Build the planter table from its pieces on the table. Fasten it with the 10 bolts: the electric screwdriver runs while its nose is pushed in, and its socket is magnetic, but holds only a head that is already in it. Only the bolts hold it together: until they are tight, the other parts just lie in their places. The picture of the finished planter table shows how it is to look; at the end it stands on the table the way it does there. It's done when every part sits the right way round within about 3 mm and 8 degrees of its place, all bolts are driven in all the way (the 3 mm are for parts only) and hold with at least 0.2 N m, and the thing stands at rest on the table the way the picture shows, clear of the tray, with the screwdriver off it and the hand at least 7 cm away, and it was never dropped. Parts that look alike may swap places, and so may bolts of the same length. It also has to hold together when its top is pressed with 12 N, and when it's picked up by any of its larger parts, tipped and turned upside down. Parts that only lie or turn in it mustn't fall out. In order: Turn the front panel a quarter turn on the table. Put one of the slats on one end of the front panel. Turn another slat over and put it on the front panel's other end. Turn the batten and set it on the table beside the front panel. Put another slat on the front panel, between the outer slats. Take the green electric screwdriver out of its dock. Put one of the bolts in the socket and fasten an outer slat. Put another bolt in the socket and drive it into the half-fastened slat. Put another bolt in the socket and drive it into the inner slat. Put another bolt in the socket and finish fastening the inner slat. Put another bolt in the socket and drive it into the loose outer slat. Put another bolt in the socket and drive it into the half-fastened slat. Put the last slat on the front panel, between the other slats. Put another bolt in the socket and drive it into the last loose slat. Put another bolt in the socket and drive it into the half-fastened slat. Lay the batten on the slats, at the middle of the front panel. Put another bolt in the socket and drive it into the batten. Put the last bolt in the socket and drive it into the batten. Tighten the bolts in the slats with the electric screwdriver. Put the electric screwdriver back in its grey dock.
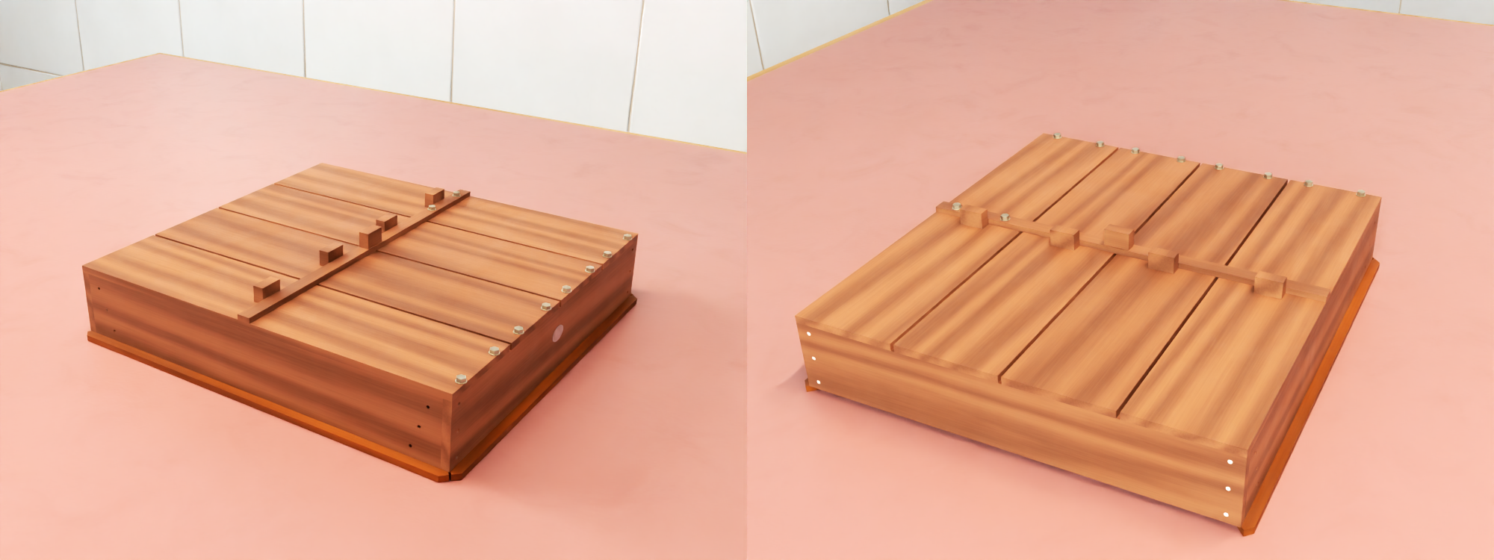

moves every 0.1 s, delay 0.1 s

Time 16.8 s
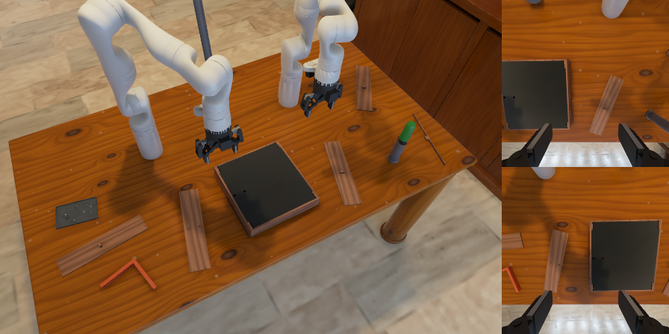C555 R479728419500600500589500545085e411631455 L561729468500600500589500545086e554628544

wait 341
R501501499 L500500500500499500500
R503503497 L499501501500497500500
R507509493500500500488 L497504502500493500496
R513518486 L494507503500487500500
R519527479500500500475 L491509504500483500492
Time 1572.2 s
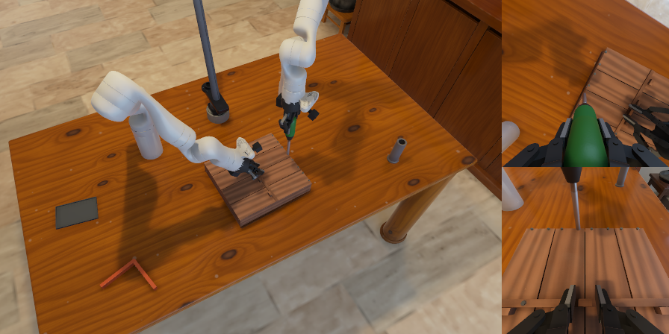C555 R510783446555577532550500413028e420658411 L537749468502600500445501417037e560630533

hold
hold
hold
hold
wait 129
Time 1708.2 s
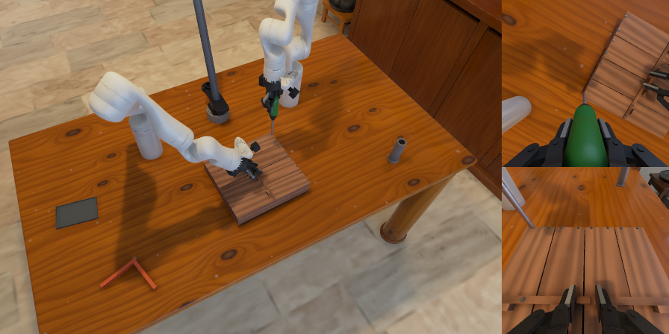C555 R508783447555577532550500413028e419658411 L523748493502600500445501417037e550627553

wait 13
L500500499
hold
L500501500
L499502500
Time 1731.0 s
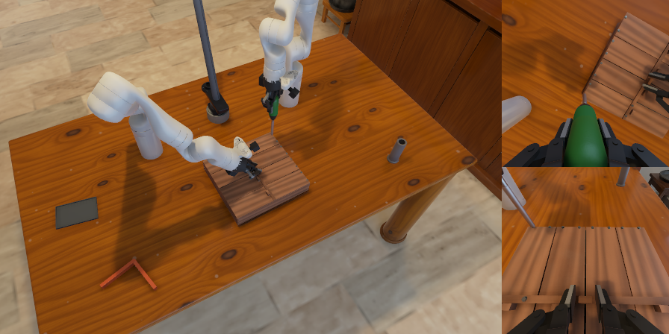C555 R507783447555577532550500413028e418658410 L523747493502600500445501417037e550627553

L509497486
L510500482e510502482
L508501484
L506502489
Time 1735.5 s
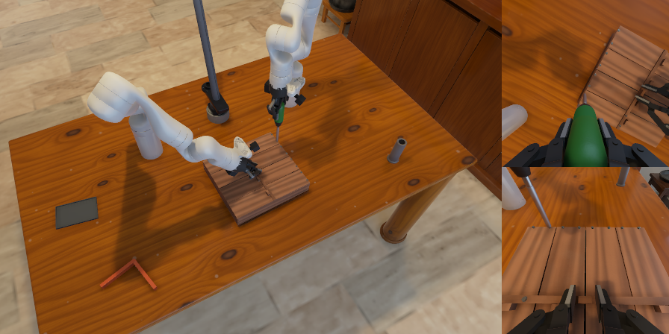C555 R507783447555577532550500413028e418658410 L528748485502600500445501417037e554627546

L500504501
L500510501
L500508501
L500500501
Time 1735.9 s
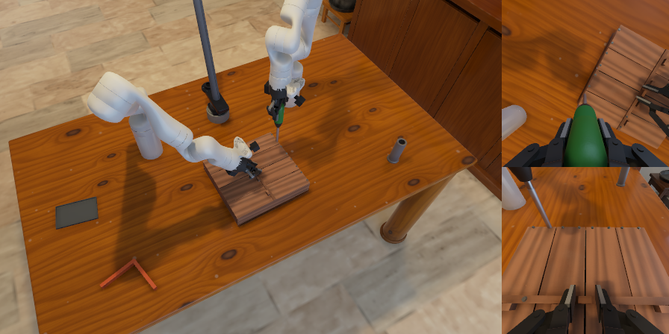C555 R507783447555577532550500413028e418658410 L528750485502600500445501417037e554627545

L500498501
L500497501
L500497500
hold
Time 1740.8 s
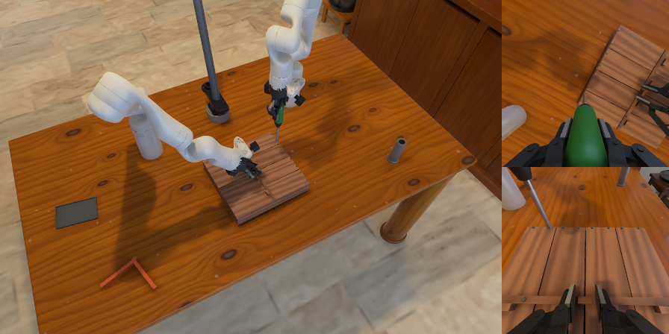C555 R507783447555577532550500413028e418658410 L528749484502600500445501417037e554627546

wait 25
L500498500
L500496500
L500494500
L501493499
L502493497
L504495491
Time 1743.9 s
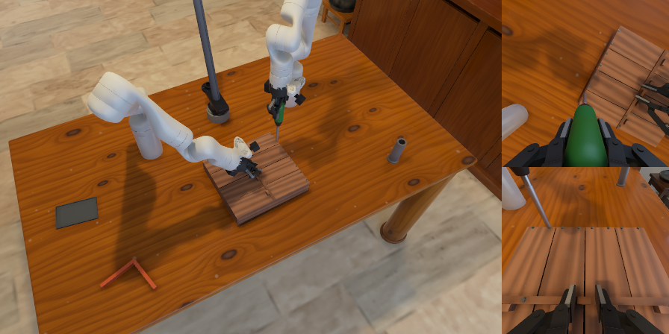C555 R507783447555577532550500413028e418658410 L528747485502600501445502417037e554627546

L507498485
L508501485
L506502488
L504503493
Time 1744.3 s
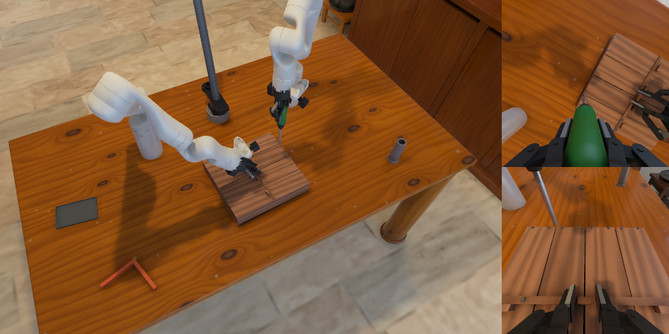C555 R507783447555577532550500413028e418658411 L530746479502600501445502417037e556628542

L501502496
L500501499
hold
hold
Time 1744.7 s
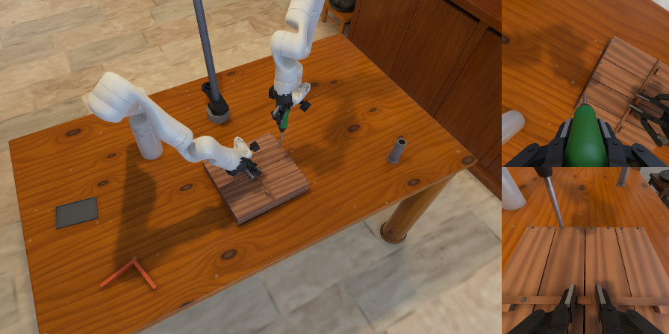C555 R507783447555577532550500413028e418658411 L531748477502600501445502417037e556628540

hold
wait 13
L500500500
L500501500
L500501500
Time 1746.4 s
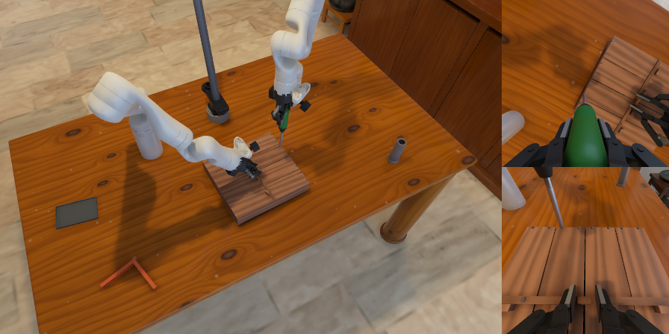C555 R507783447555577532550500413028e418658410 L531748477502600501445502417037e556628540

L500502500499500500500
L500507500
L500511501
L500507501
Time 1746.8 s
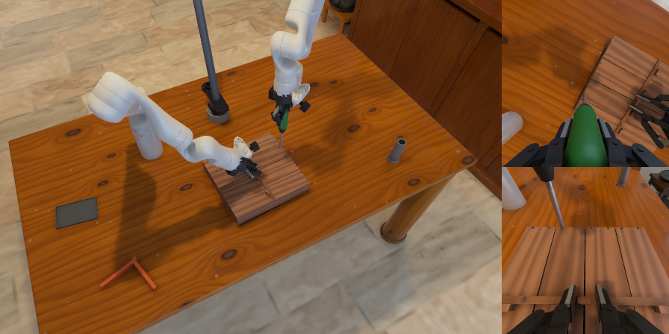C555 R507783447555577532550500413028e418658410 L531749477502600500445501417037e556628539

L501502502
L502499501
L500498500
L500499500
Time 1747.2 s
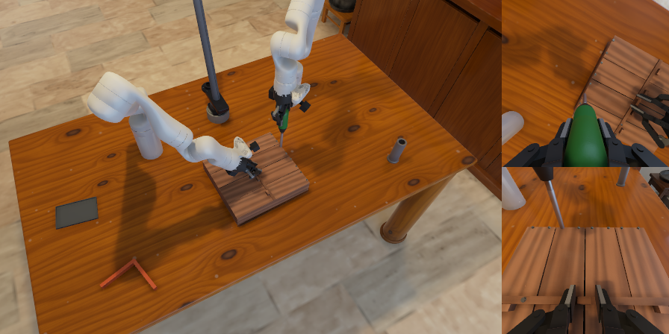C555 R507783447555577532550500413028e418658410 L531749478502600500445501417036e556628540

hold
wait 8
L500501500
L500507500
L499510500
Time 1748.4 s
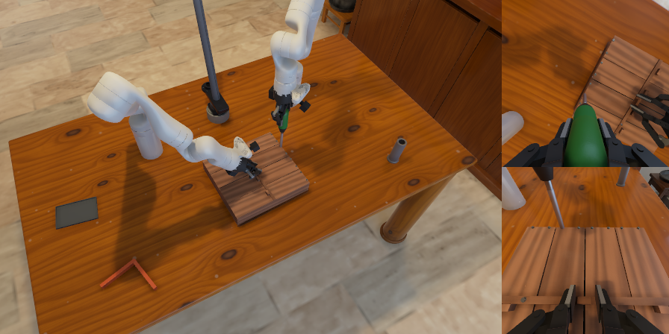C555 R507783447555577532550500413028e418658410 L531749478502600500445501417036e556628540

L500504500
L500499500
L500497501
L500498501
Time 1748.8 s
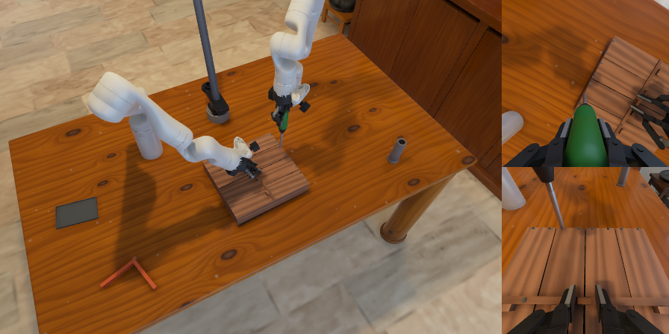C555 R507783447555577532550500413028e418658410 L531749477502600500445502417036e556629539

hold
hold
hold
L500499500
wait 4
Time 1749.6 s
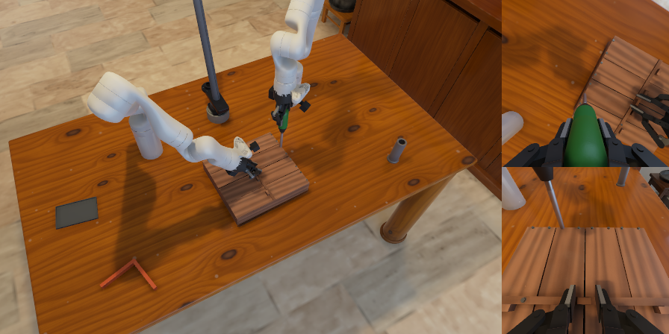C555 R507783447555577532550500413028e418658410 L531749478502600500445501417036e556628540

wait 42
L500499500
L500498500
L500496500
L500494500
L501492498
L503493494
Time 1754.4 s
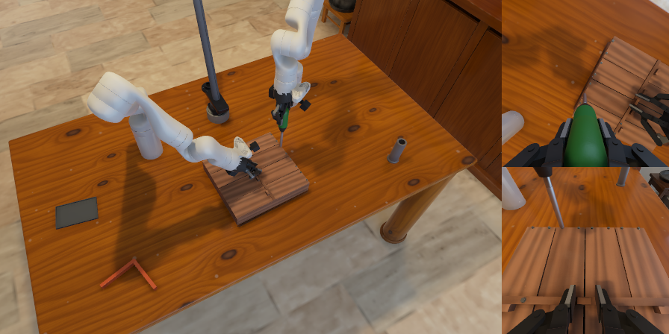C555 R507783447555577532550500413028e418658410 L531747478502600500445501417036e556628541

L506495489
L509499484e510504484
L510501483
L508502485
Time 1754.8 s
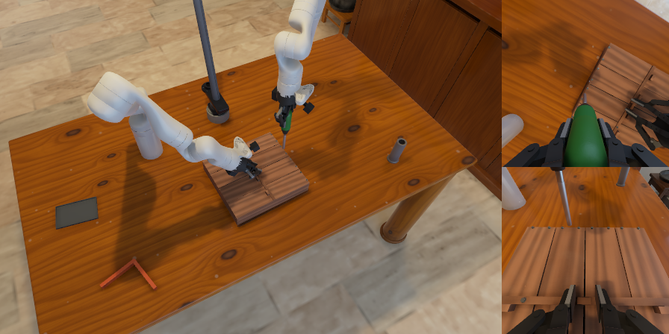C555 R507783447555577532550500413028e418658410 L534746472502600500445501417036e558629538

L505503490
L502503495
hold
L500500501
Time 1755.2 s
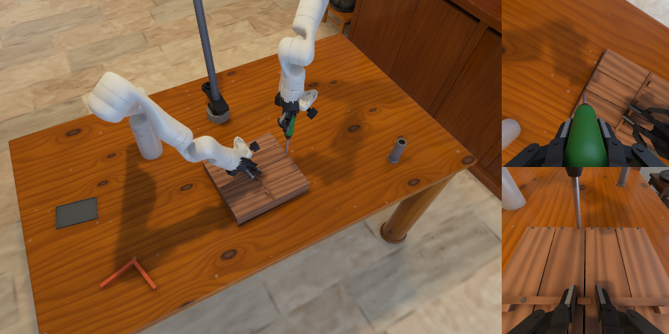C555 R507783447555577532550500413028e418658411 L536748469502600500445501417036e560630533

hold
L500499500
hold
hold
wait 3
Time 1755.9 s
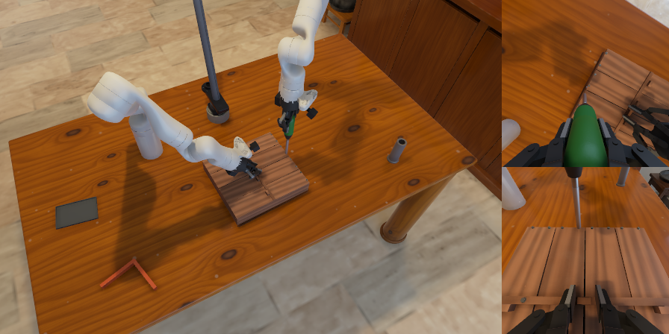C555 R507783447555577532550500413028e418658410 L536748469502600500445501417036e560630533

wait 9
L500500500
L500501500
L500502500
L500505500
L500511501
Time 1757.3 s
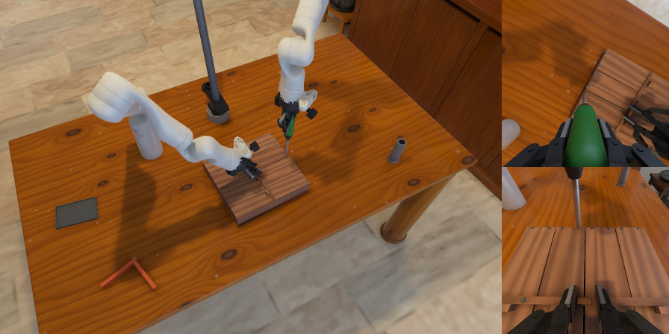C555 R507783447555577532550500413028e418658410 L536748469502600500445501417036e560630533

hold
L501503502
L502500501
L501498500
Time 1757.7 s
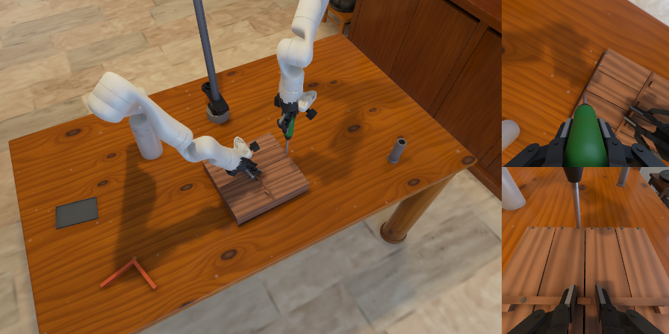C555 R507783447555577532550500413028e418658410 L536749469503600500445501417036e560630533

L500498500
hold
hold
hold
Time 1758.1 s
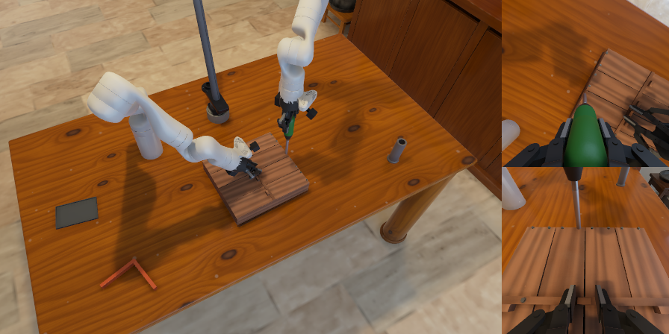C555 R507783447555577532550500413028e418658410 L536749469502600500445501417036e560630533

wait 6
L500499500
L500503500
L500509500
L500507500
L501500500
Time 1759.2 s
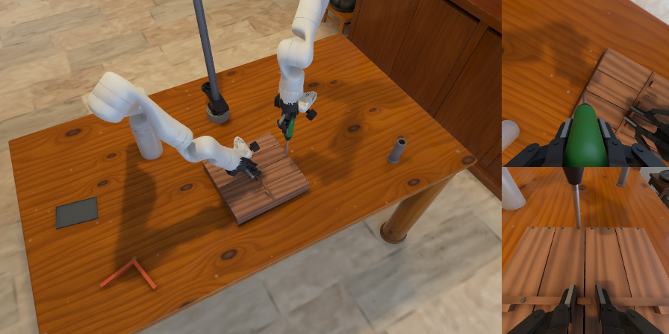C555 R507783447555577532550500413028e418658410 L536750469502600500445501417036e560630532

L501498500
L500498501
L500498501500500500500
L500498500
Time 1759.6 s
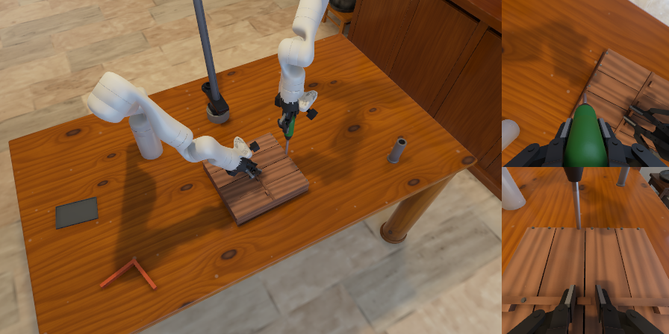C555 R507783447555577532550500413028e418658410 L536749469502600500445501417036e560630533

hold
hold
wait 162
L500502500
L500507500
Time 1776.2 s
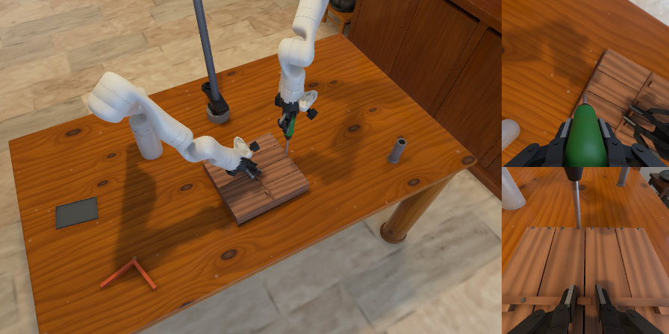C555 R507783447555577532550500413028e418658410 L536749469502600500445501417036e560630533

L500508500
L500502500
L500499500
L500497500
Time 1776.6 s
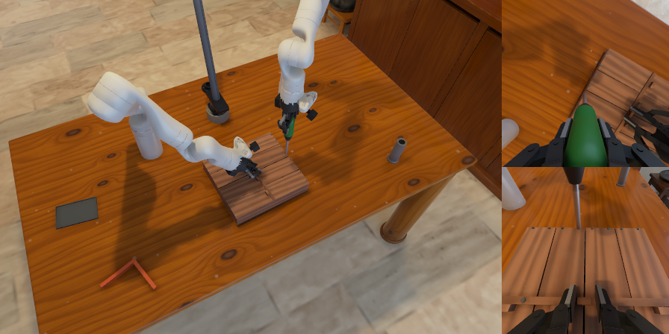C555 R507783447555577532550500413028e418658410 L536749469502600500446501416036e560631532

L500497500
hold
hold
hold
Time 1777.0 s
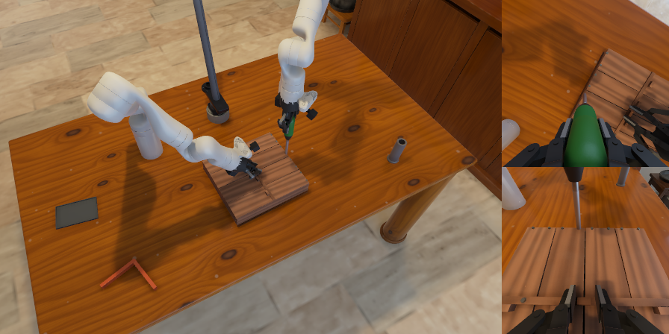C555 R507783447555577532550500413028e418658410 L536749469502600500445501417036e560630533

L500498500
hold
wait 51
R500500500500500500503 L500498500
R500500500500500500503 L500497500
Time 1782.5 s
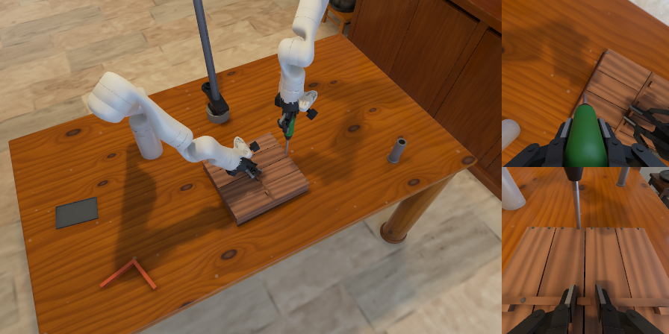C555 R507783447555577532550500413028e418658410 L536749469502600500445501417036e560630533

R500500500500500500503 L500495500
R500500500500500500496 L500491500
L500488500
L504484500
